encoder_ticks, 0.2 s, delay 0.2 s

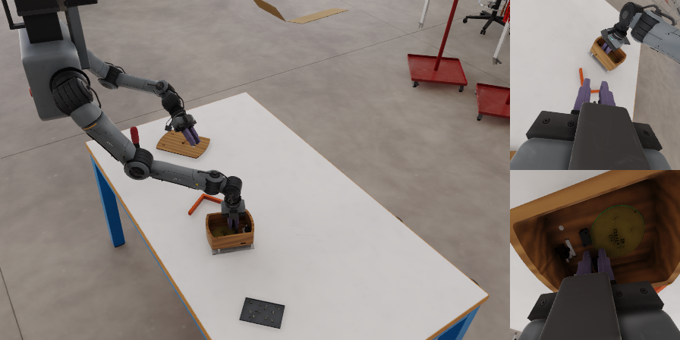R joints 25 9 21 52 7 -78 76, 529 -448 812, 1 -1 -100, -96 27 -1, 15. L joints 30 21 -52 92 -42 -15 54, 482 -101 1011, 24 -83 -51, -87 -42 27, 20. Torso joints 569. Base. Camera 42 -1757 2277, 31 70 -64, 92 -38 3
2336,2147,2284,2639,2126,1162,2918,15,2392,2286,1461,3093,1573,1883,2662,20,569,0,0,2048

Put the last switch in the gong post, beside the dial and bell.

2340,2146,2281,2627,2126,1172,2919,8,2392,2287,1461,3093,1573,1882,2662,20,569,0,0,2048
